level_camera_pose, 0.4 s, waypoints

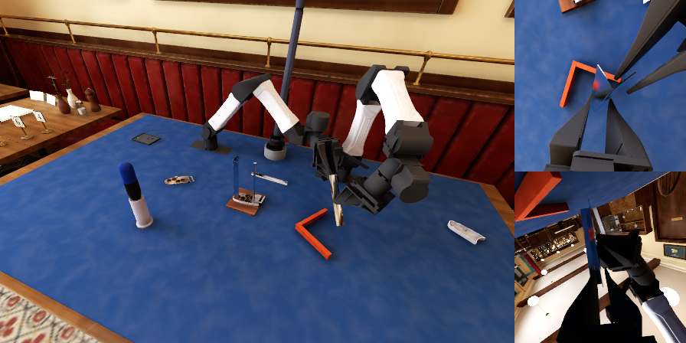R 249 419 561, 11 -1 -99, 98 -16 11, 15. L 260 454 509, -37 93 6, 71 24 66, 29. Camera 560, 2 58 81, 100 -4 0
R562605390511499401598484511015 L565613377463593506571524566029

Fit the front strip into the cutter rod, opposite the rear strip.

R562605390511499401598484511000 L565613377463593506571524566044
